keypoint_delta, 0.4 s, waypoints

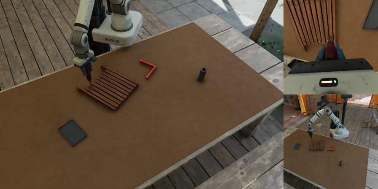R -300 884 868, 0 100 0, -55 0 -84, 34. Base. Camera 1849, 0 78 62, 100 -1 0

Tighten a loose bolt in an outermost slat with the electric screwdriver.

R483499510481500473518500530 B500500500
